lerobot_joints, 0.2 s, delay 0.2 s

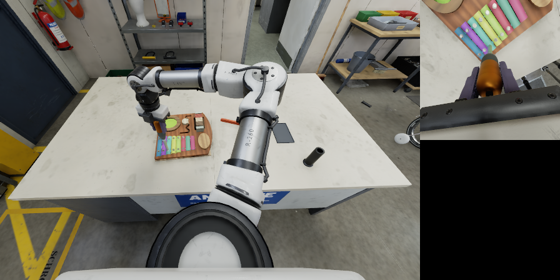R joints 27 105 -96 104 -76 80 95, 687 213 196, -1 1 -100, -33 -94 0, 34. Torso joints 659. Base. Head 0 52. Camera 244 0 683, 62 0 -79, 0 -100 0
{"j1.pos": 26.8, "j2.pos": 105.4, "j3.pos": -96.2, "j4.pos": 104.3, "j5.pos": -75.8, "j6.pos": 80.0, "j7.pos": 94.9, "grip.pos": 31, "t1.pos": 658.8, "forward.pos": 0.0, "left.pos": 0.0, "turn_left.pos": 0.0, "pan.pos": 0.0, "tilt.pos": 52.0}

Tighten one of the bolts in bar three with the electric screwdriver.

{"j1.pos": 26.3, "j2.pos": 105.4, "j3.pos": -96.9, "j4.pos": 104.4, "j5.pos": -76.5, "j6.pos": 79.9, "j7.pos": 95.3, "grip.pos": 0, "t1.pos": 658.4, "forward.pos": 0.1, "left.pos": -0.2, "turn_left.pos": 0.0, "pan.pos": -0.1, "tilt.pos": 52.0}
